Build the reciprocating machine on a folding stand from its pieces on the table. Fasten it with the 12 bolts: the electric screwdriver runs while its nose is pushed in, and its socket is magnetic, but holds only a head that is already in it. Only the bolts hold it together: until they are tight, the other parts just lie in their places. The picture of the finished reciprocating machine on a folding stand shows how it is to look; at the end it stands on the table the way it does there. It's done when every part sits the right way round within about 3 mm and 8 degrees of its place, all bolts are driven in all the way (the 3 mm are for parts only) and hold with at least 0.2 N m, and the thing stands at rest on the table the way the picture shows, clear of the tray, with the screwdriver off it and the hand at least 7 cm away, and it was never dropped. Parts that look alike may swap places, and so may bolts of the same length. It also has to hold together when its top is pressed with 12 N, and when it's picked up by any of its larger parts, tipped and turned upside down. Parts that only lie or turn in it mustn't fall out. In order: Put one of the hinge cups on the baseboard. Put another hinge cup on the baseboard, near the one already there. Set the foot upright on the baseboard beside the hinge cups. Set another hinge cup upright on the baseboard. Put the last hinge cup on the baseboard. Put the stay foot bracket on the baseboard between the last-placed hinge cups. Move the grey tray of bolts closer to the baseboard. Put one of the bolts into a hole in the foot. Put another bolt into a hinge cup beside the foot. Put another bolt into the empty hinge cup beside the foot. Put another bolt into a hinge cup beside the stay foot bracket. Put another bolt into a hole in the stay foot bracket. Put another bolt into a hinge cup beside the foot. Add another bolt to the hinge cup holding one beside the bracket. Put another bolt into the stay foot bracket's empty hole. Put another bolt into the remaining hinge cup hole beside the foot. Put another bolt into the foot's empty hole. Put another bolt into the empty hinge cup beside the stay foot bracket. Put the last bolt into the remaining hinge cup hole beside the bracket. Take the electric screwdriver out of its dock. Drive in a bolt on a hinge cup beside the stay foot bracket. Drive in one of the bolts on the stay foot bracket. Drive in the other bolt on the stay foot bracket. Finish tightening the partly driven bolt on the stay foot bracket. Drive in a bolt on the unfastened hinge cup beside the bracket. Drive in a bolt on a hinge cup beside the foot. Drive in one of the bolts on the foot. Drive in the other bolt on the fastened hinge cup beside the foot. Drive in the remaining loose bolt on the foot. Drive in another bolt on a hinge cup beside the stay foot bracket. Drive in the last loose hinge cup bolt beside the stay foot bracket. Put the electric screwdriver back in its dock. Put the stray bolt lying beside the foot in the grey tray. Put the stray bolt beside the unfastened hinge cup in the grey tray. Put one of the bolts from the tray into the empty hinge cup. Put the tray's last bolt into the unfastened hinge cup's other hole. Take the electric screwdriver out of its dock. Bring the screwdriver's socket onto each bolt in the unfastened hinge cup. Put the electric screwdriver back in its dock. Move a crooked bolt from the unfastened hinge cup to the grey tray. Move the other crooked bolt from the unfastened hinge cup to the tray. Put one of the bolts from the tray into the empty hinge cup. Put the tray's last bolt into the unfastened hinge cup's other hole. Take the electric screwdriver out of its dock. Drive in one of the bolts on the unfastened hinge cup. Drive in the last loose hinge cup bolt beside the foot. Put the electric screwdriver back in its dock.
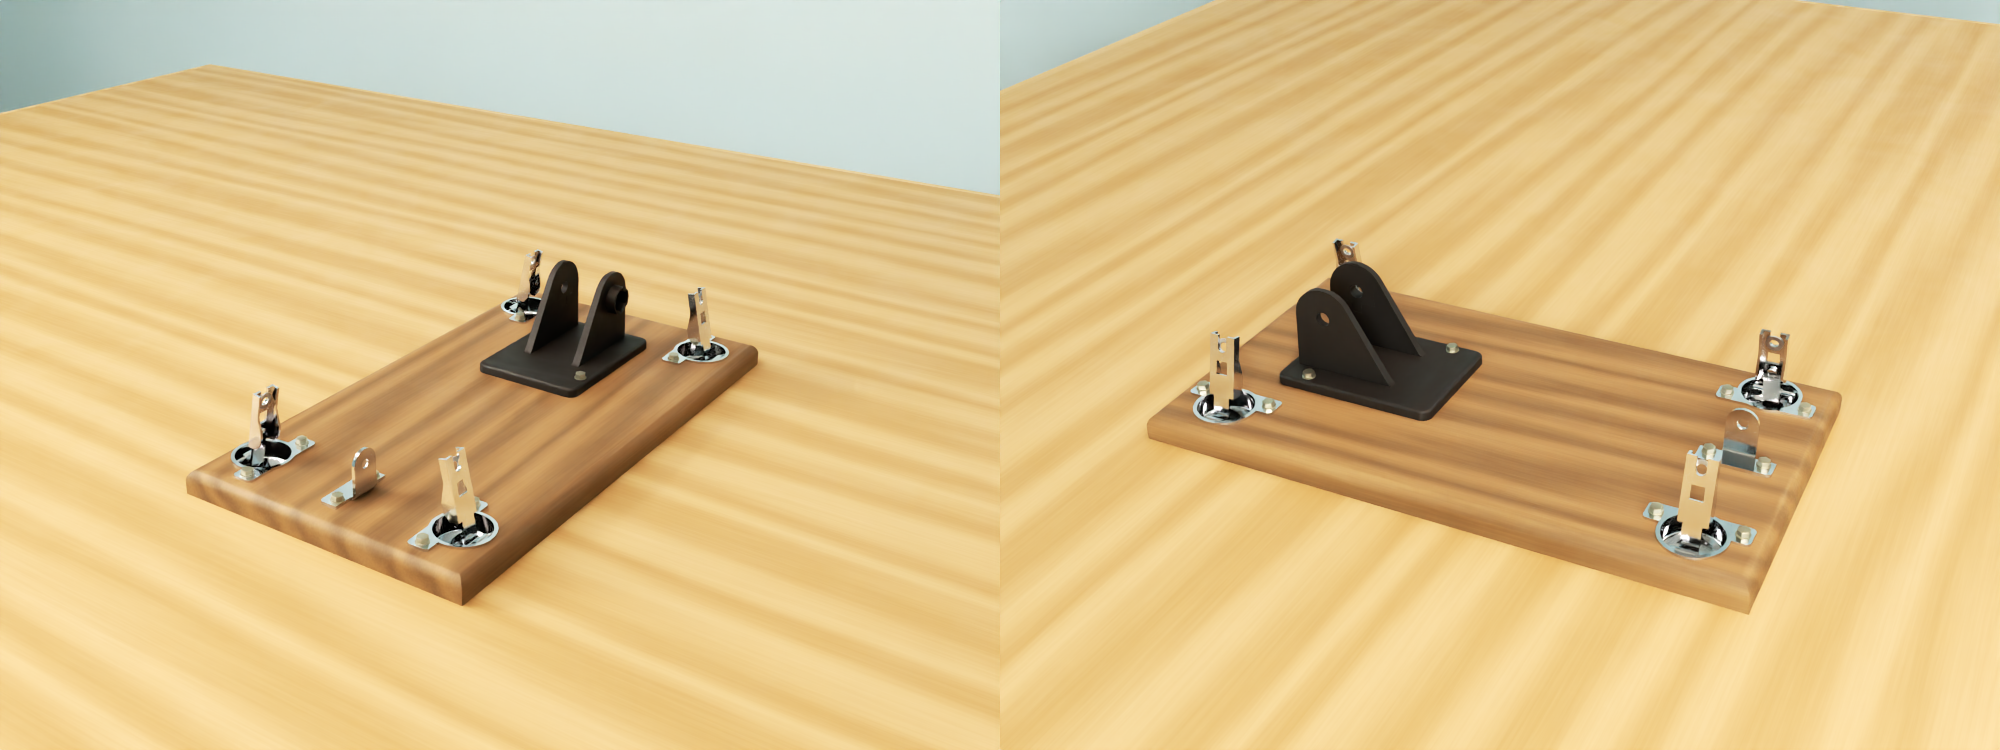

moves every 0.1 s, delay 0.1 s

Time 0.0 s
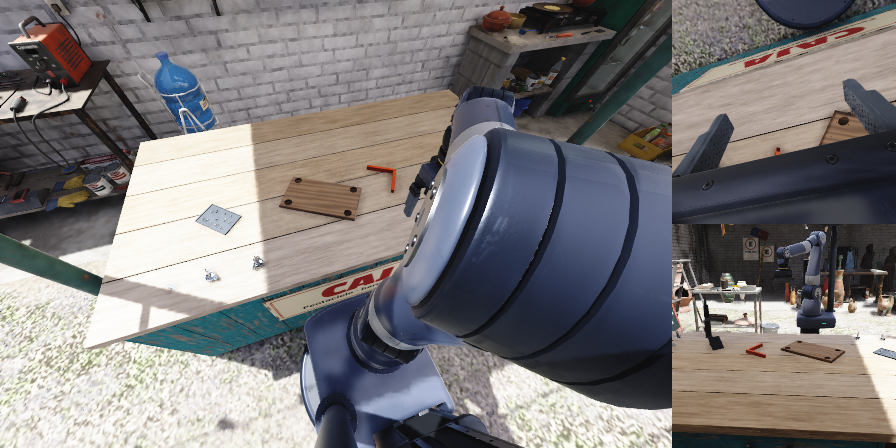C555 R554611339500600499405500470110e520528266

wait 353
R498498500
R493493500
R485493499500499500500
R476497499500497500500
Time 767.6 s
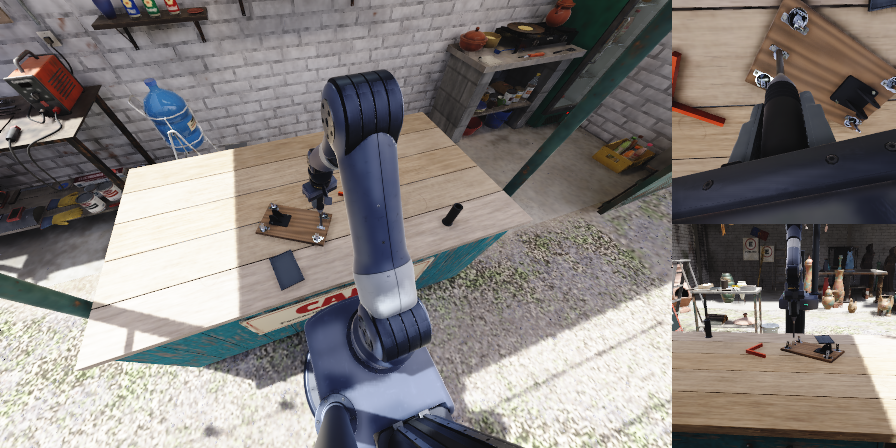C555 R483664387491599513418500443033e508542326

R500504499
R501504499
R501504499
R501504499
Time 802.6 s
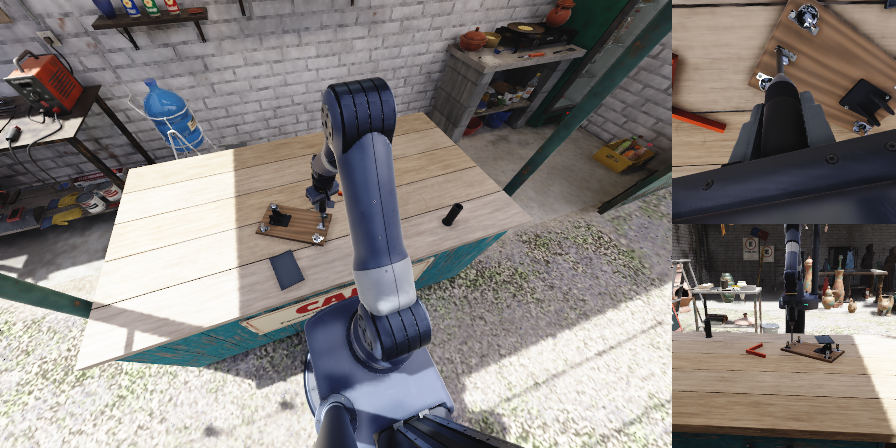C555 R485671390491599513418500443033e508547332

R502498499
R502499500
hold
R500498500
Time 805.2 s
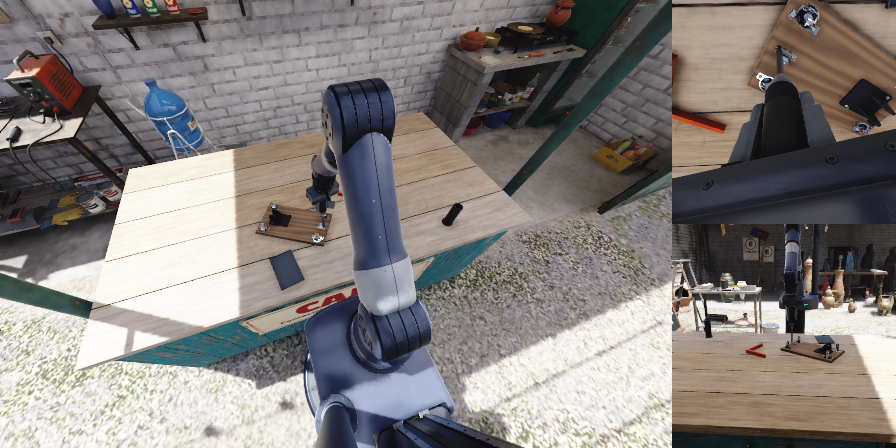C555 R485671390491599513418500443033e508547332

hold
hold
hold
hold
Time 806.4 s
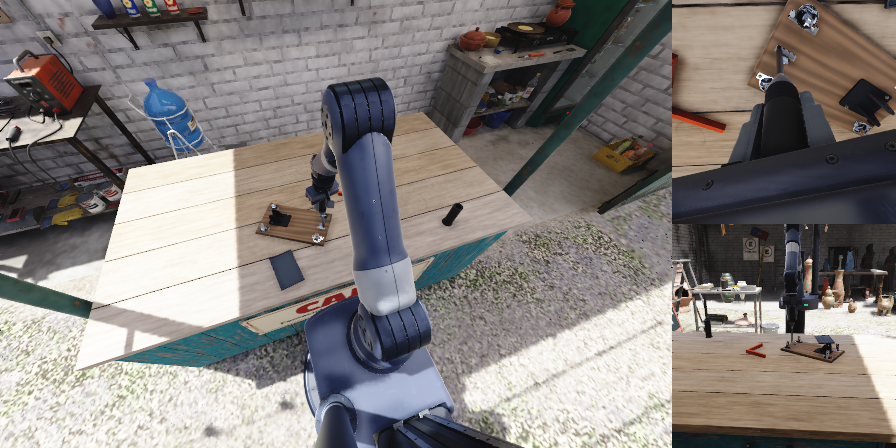C555 R485670390491599513418500443033e508547332

R501492499
R501490500
R500487501
R500483501
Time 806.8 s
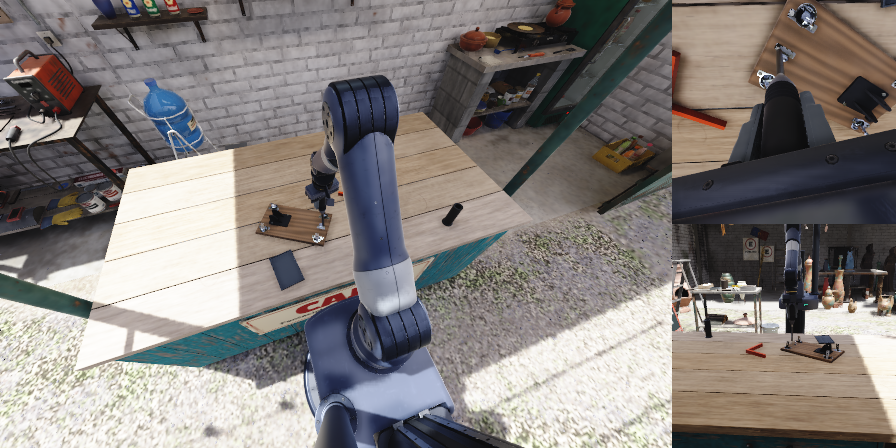C555 R485667390491599513418500443033e508545330

R500483501
R500486501
R500490501
hold
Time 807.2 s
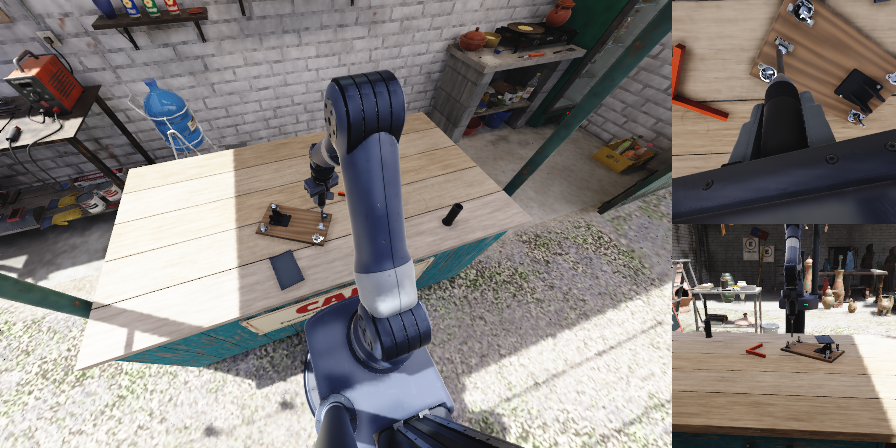C555 R484661391491599513418500443033e509542327

hold
hold
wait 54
R501500498
R502504497
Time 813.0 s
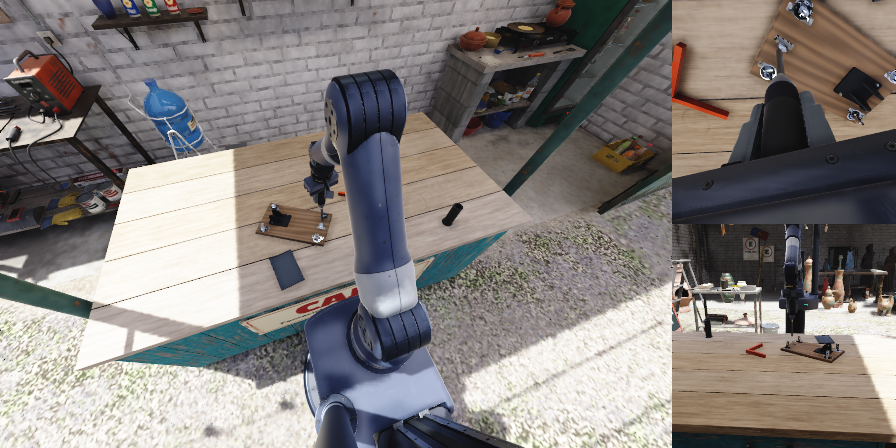C555 R484660391491599513418500443033e509542327

R503508496
R502510497
R501510499
R501509499
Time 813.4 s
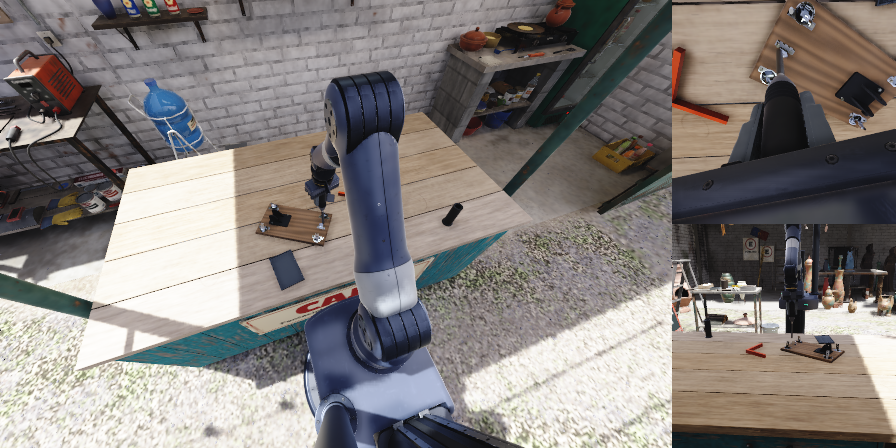C555 R485664390491599513418500443033e509543328

R501507499
R501506499
R500504500
R501503499
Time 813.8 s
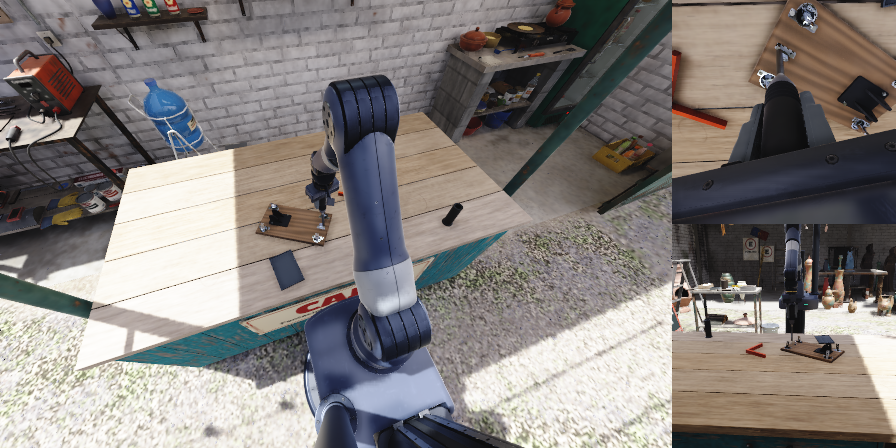C555 R485668390491599513418500443033e508545330

R501502499
R501501499
R500501499
hold
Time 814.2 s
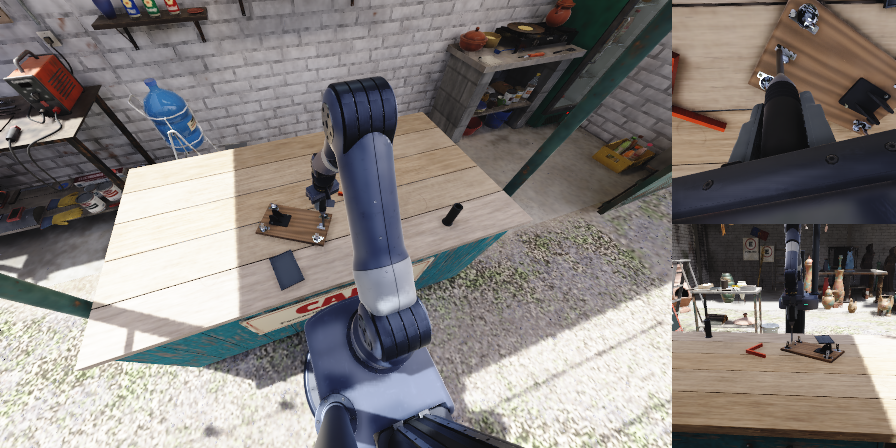C555 R485670390491599513418500443033e508546331

R501500499
hold
hold
hold
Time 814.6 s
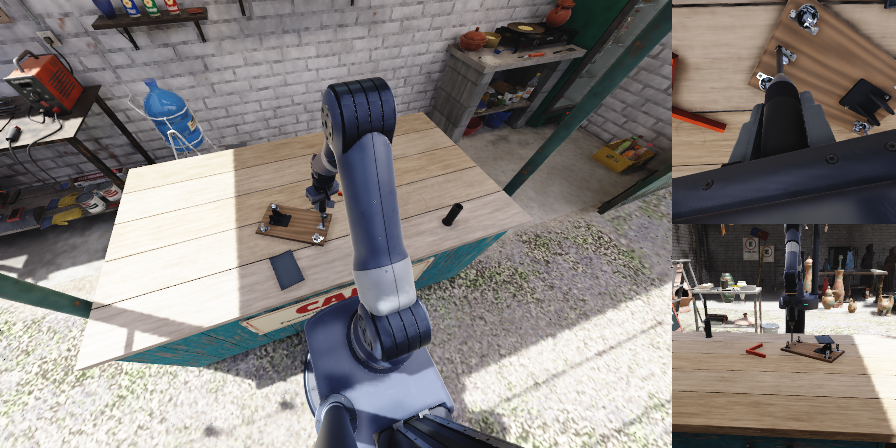C555 R485670390491599513418500443033e508547332

hold
R500499499
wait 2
R501498500
hold
R502499500
R502499499
hold
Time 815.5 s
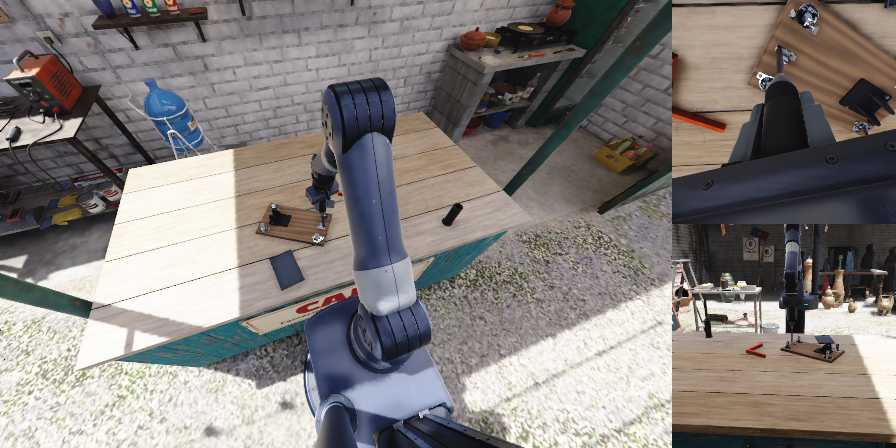C555 R485671390491599513418500443033e508547332

R500498498
hold
R500499499
R501500500
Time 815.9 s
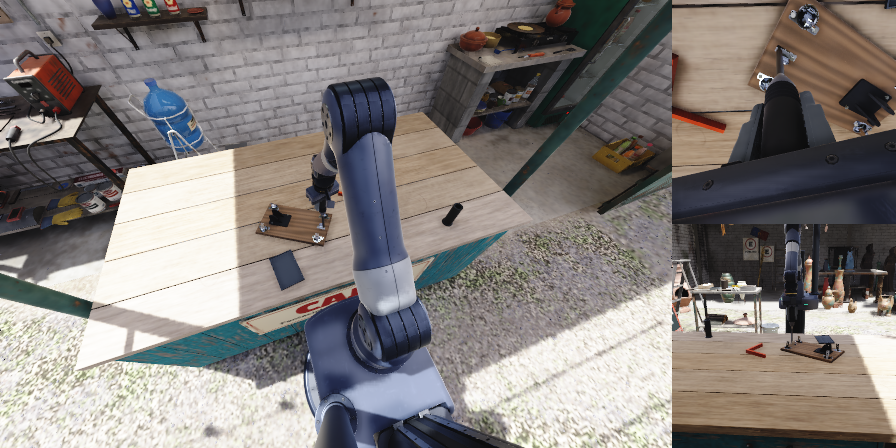C555 R485671390491599513418500443033e508547332

R501501500
hold
R501502499
hold
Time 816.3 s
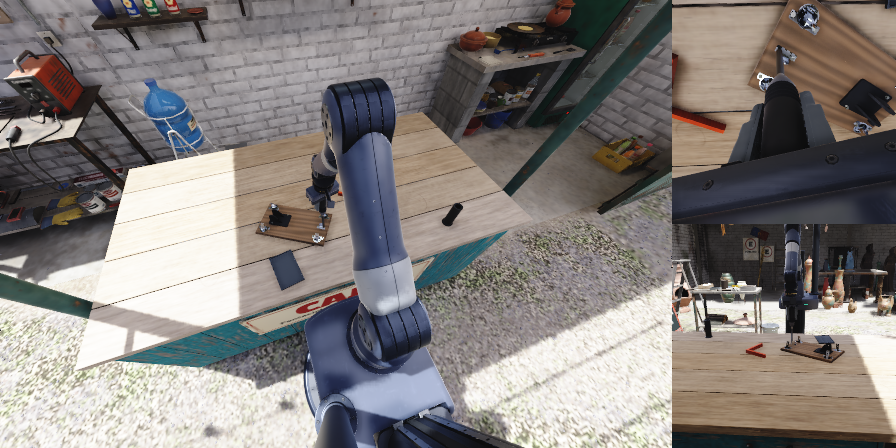C555 R485671390491599513418500443033e508547332

hold
R501502499
hold
hold
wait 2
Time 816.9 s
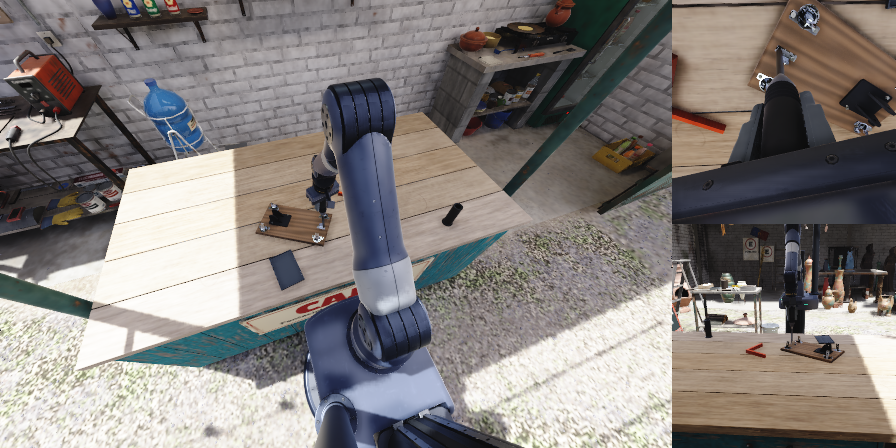C555 R485671390491599513418500443033e508547332

hold
hold
hold
hold
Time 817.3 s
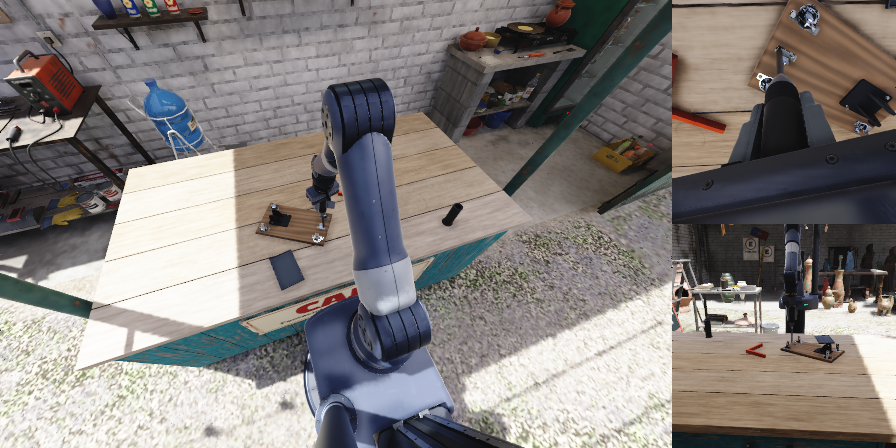C555 R485671390491599513418500443033e508547332

hold
hold
hold
hold
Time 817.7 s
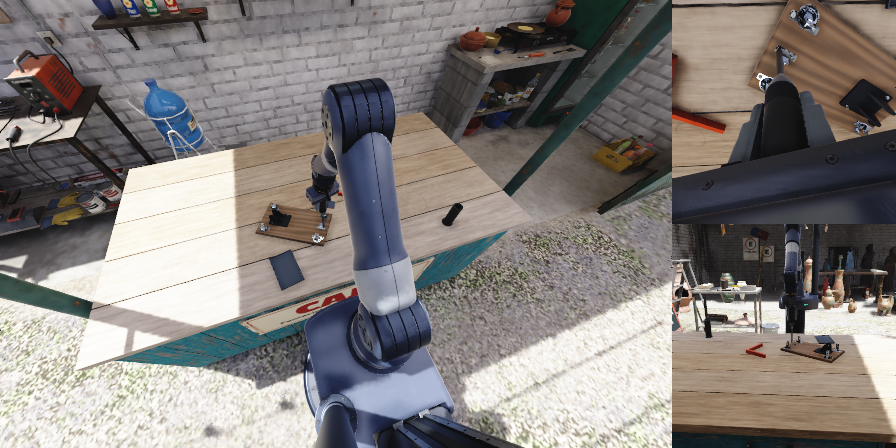C555 R485671390491599513418500443033e508547332

hold
hold
hold
hold
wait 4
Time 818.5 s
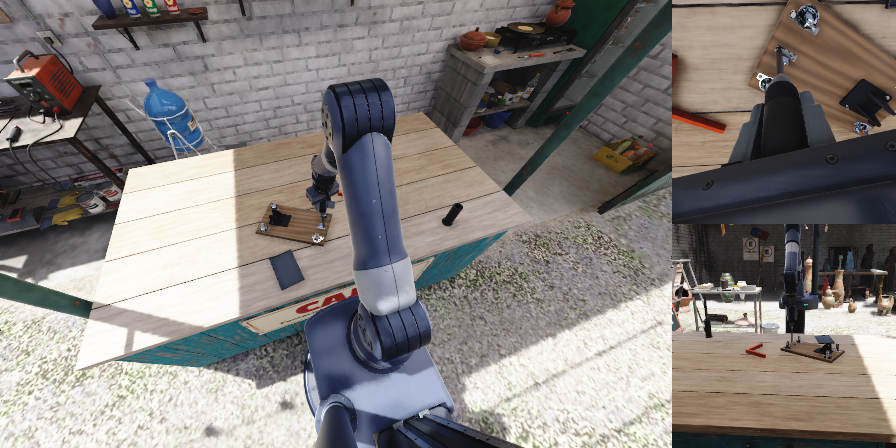C555 R485671390491599513418500443033e508547332

hold
hold
hold
hold
hold
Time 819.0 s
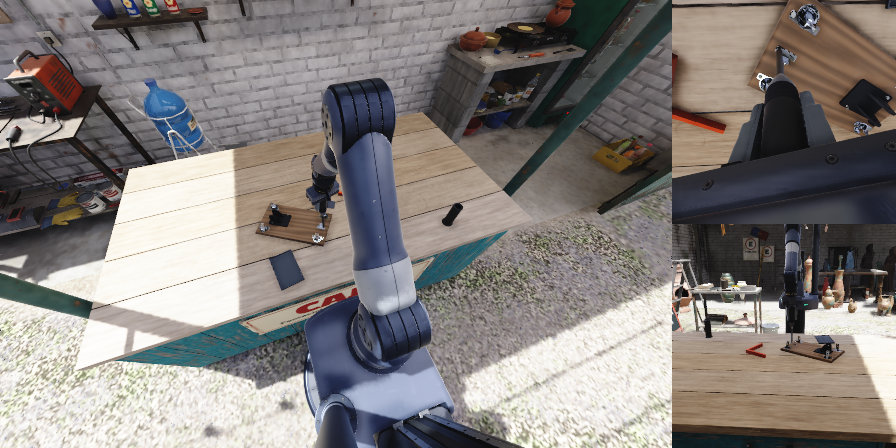C555 R485671390491599513418500443033e508547332

hold
hold
hold
hold
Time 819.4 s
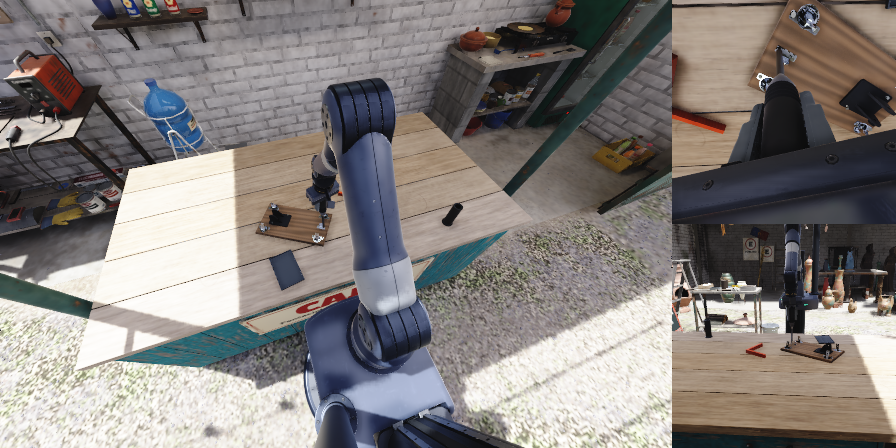C555 R485671390491599513418500443033e508547332

hold
hold
hold
hold
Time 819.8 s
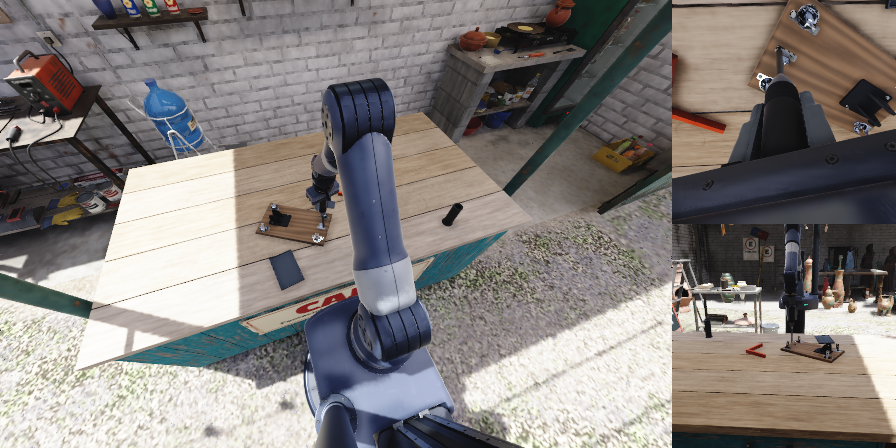C555 R485671390491599513418500443033e508547332

hold
hold
hold
hold
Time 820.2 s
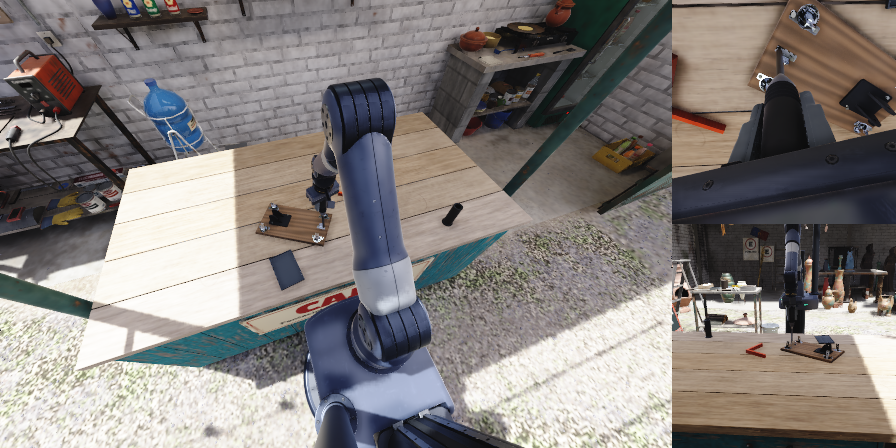C555 R485671390491599513418500443033e508547332

hold
hold
hold
hold
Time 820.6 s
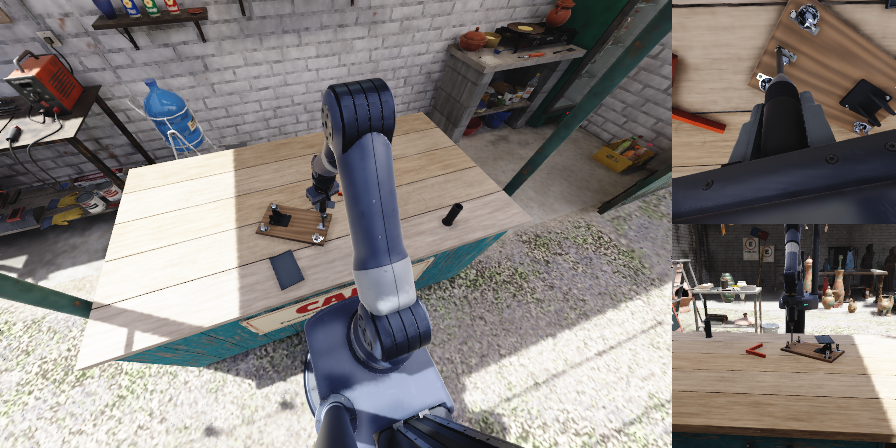C555 R485671390491599513418500443033e508547332

hold
hold
hold
hold
hold
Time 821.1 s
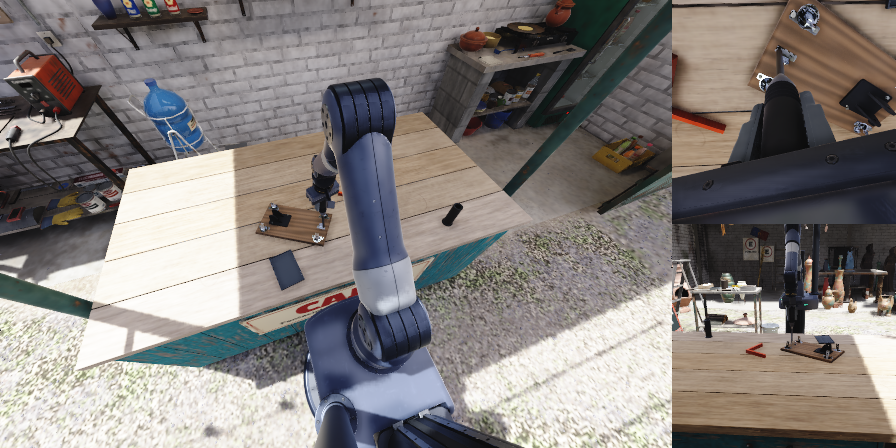C555 R485671390491599513418500443033e508547332

hold
hold
hold
hold
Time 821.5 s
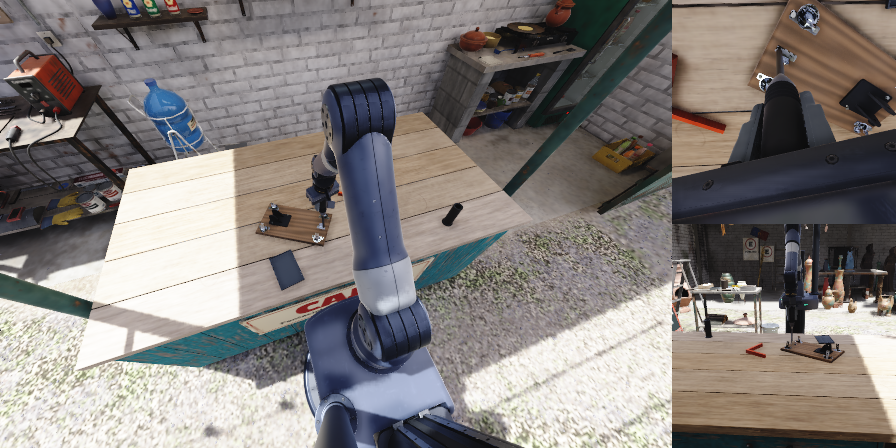C555 R485671390491599513418500443033e508547332

hold
hold
hold
hold
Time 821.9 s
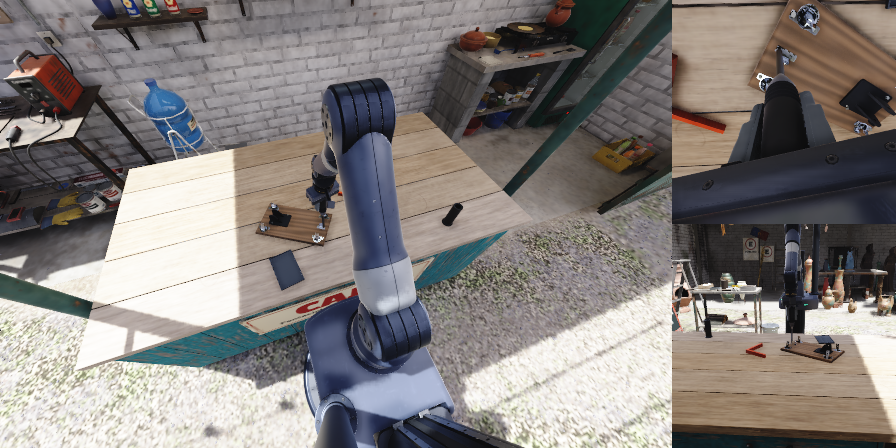C555 R485671390491599513418500443033e508547332

hold
hold
hold
hold
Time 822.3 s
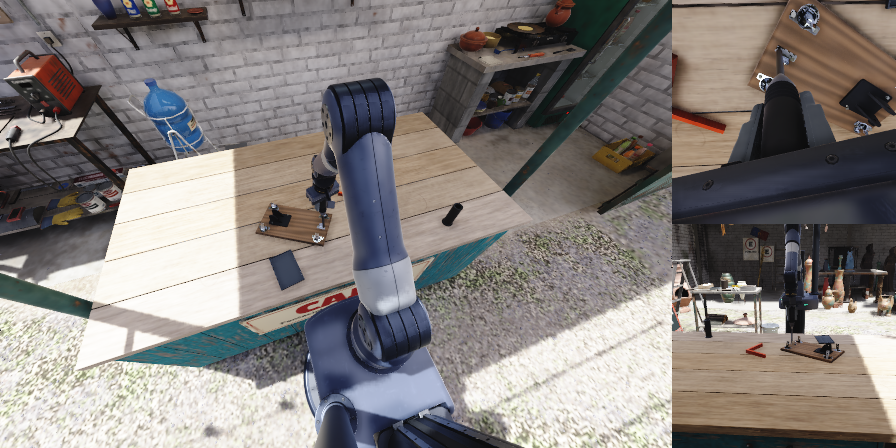C555 R485671390491599513418500443033e508547332

hold
hold
hold
hold
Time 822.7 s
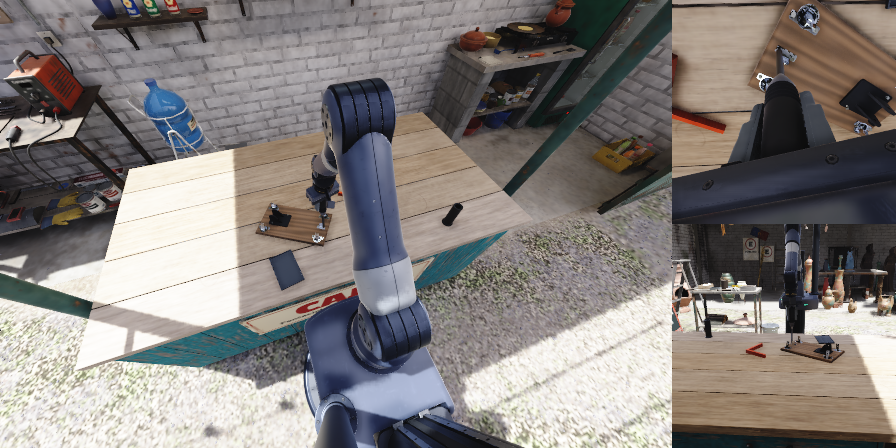C555 R485671390491599513418500443033e508547332

hold
hold
hold
hold
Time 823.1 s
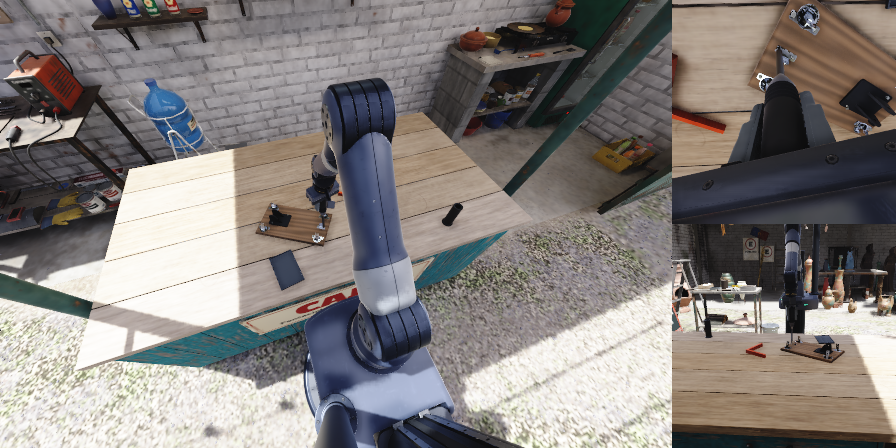C555 R485671390491599513418500443033e508547332

hold
hold
hold
hold
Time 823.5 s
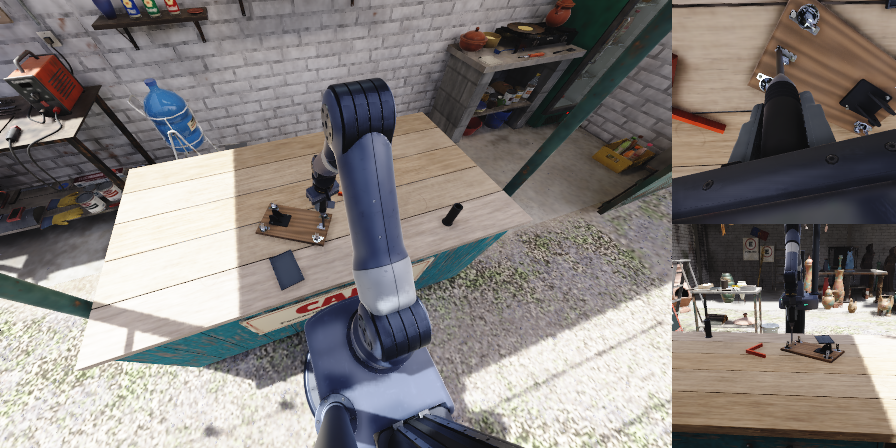C555 R485671390491599513418500443033e508547332

hold
hold
hold
hold
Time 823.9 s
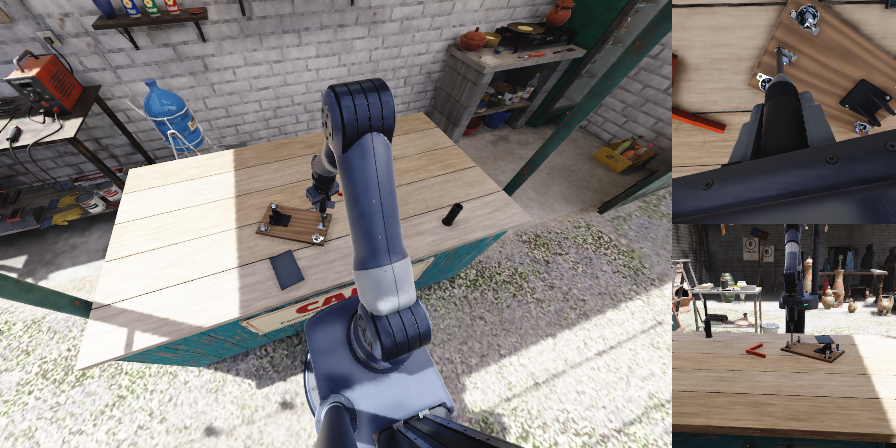C555 R485671390491599513418500443033e508547332

hold
hold
hold
hold
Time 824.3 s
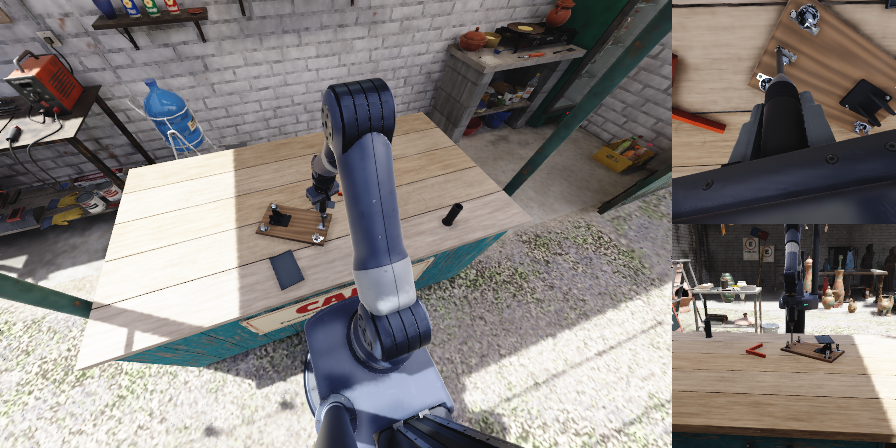C555 R485671390491599513418500443033e508547332

hold
hold
hold
hold
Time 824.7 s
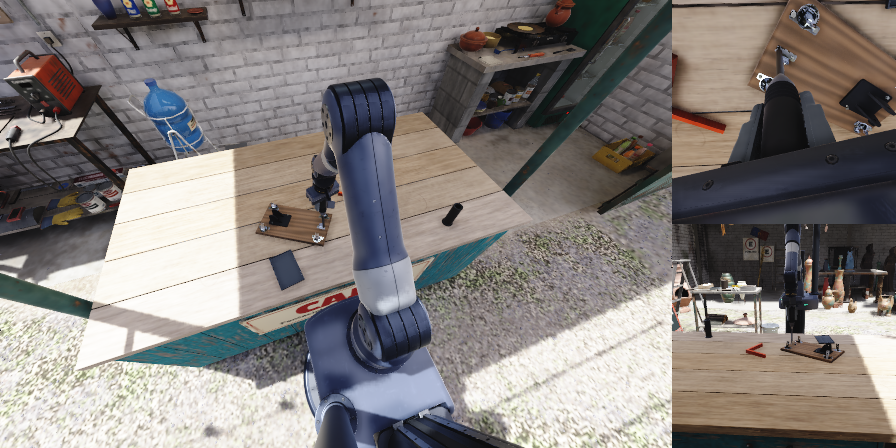C555 R485671390491599513418500443033e508547332

hold
hold
hold
hold
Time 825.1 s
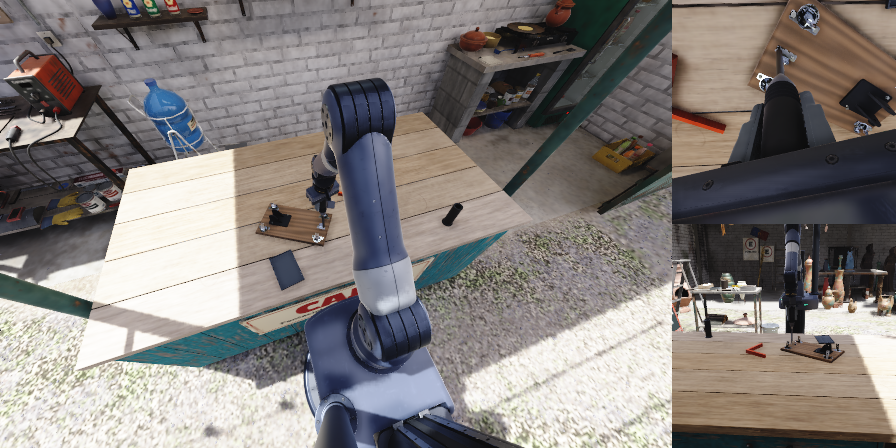C555 R485671390491599513418500443033e508547332

hold
hold
hold
hold
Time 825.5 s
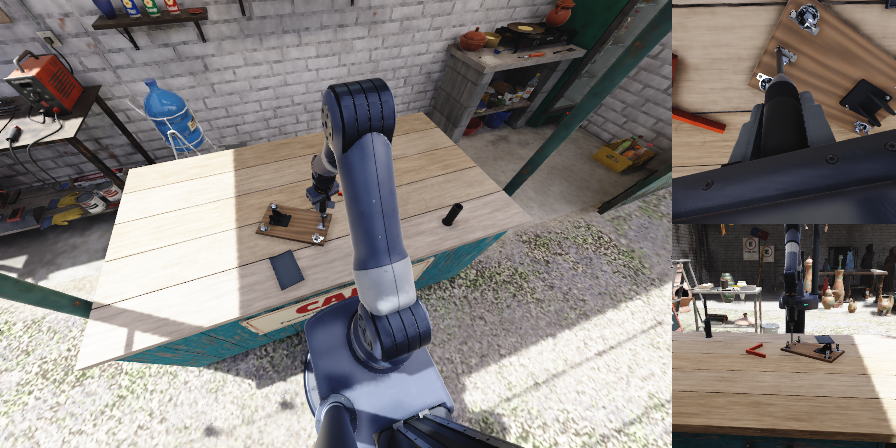C555 R485671390491599513418500443033e508547332

hold
hold
hold
hold
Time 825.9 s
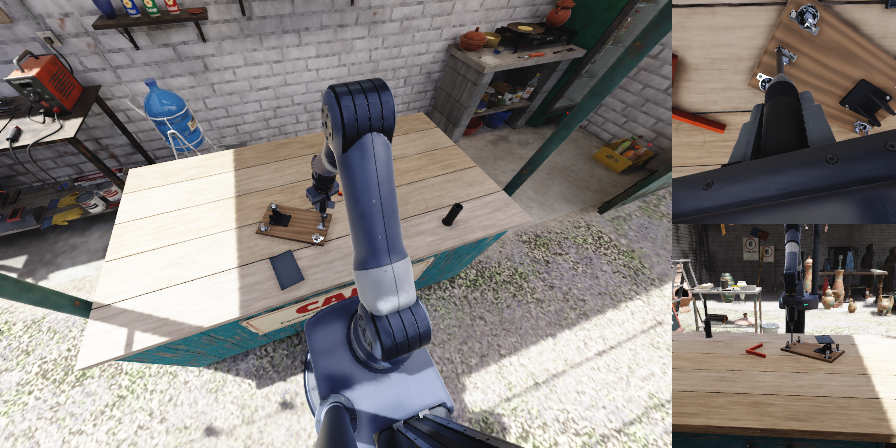C555 R485671390491599513418500443033e508547332

hold
hold
hold
hold
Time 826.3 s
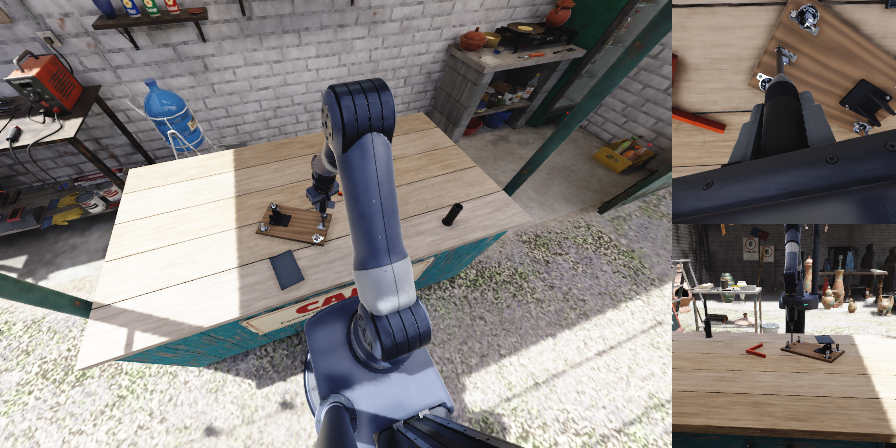C555 R485671390491599513418500443033e508547332

hold
hold
hold
hold
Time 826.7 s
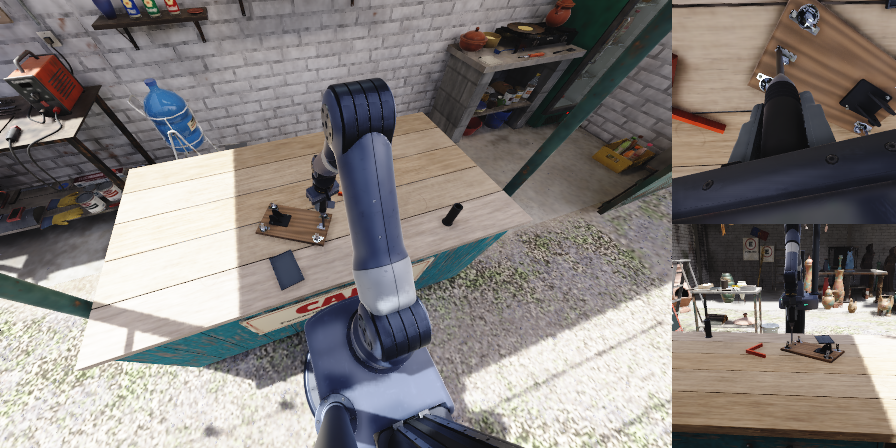C555 R485671390491599513418500443033e508547332

hold
hold
hold
hold
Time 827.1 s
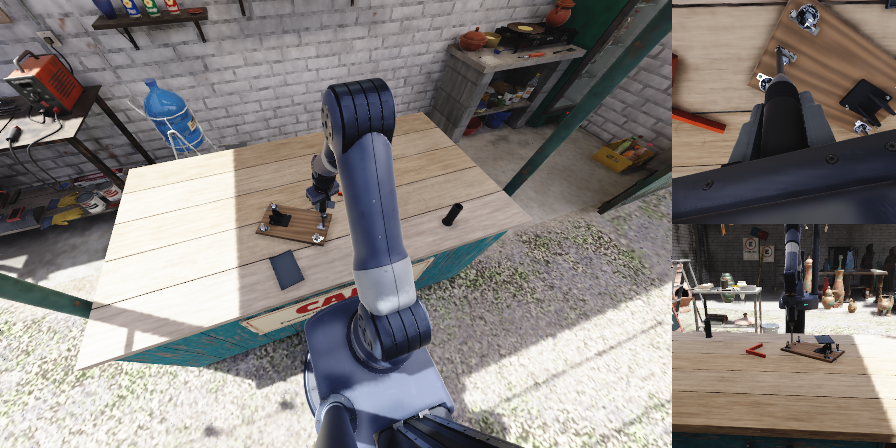C555 R485671390491599513418500443033e508547332

hold
hold
hold
hold
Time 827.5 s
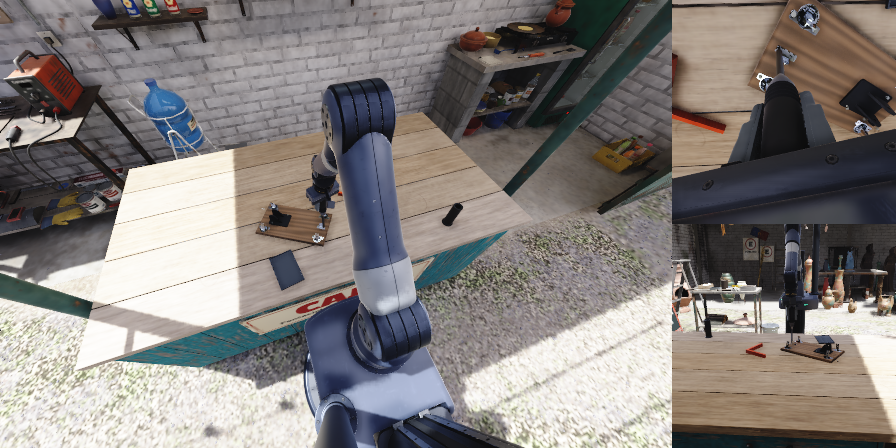C555 R485671390491599513418500443033e508547332

hold
hold
hold
hold
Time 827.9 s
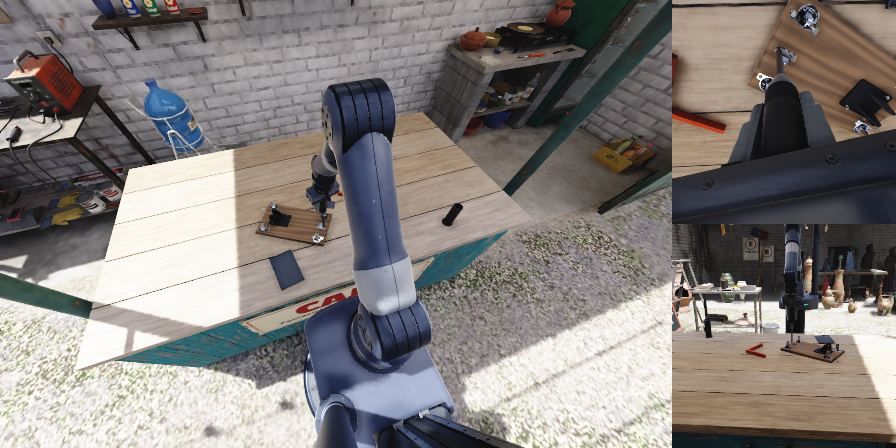C555 R485671390491599513418500443033e508547332

hold
hold
hold
hold
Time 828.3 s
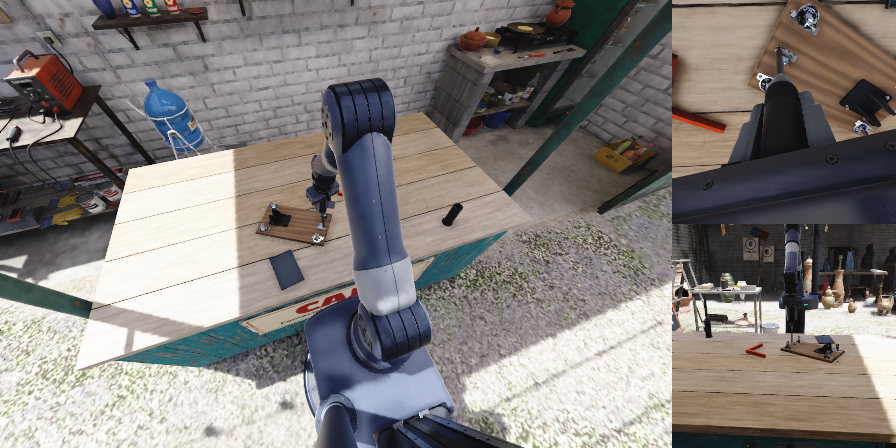C555 R485671390491599513418500443033e508547332

hold
hold
hold
hold
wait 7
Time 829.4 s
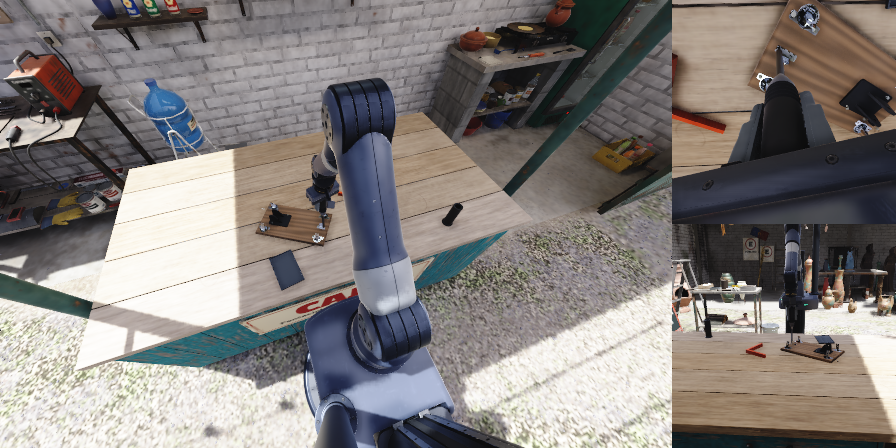C555 R485671390491599513418500443033e508547332

hold
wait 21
R501502500
hold
R501503500
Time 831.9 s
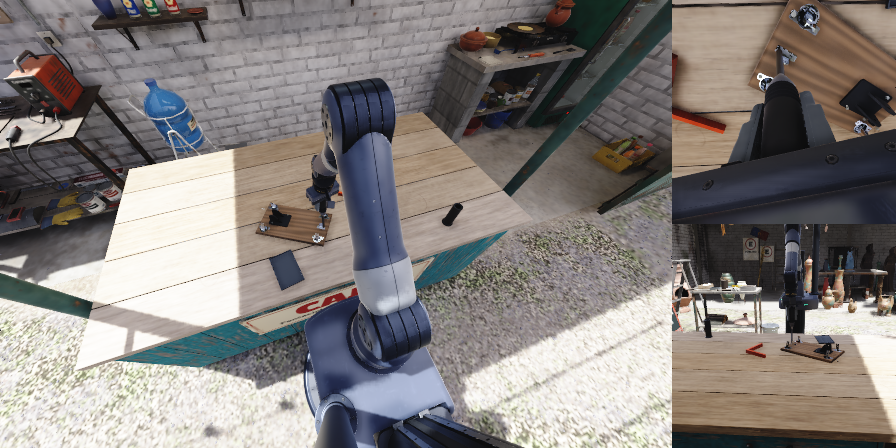C555 R485671390491599513418500443033e508547332

hold
hold
hold
R500502499
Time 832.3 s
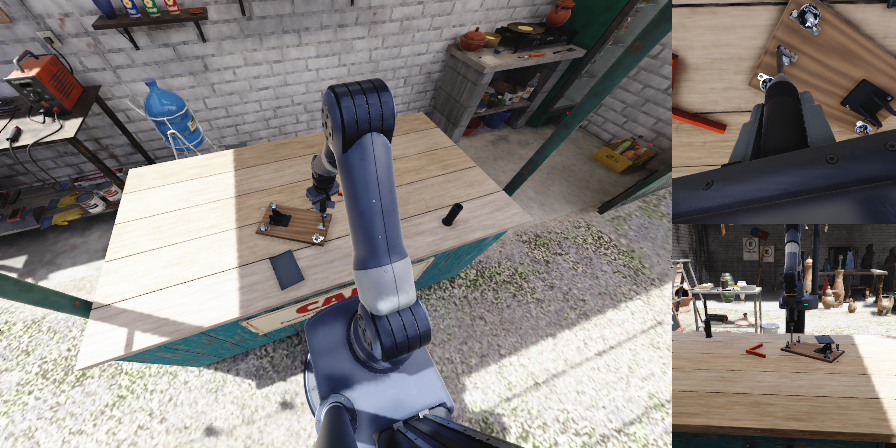C555 R485672390491599513418500443033e508547333

hold
hold
hold
hold
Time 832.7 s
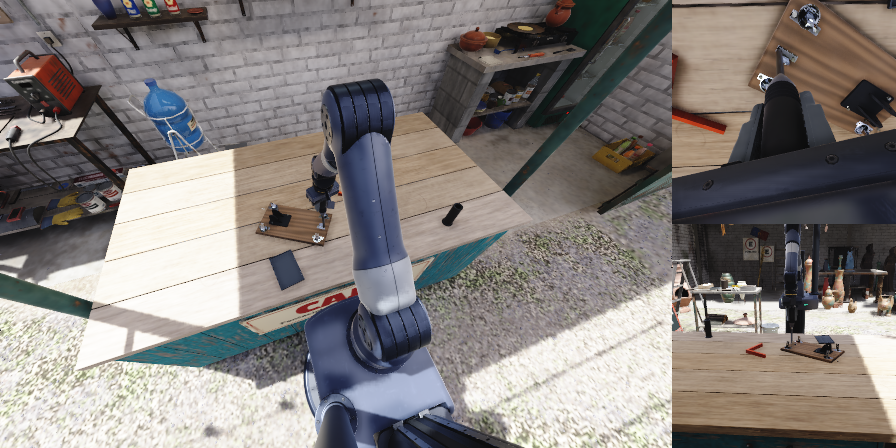C555 R485672390491599513418500443033e507547333

hold
hold
hold
hold
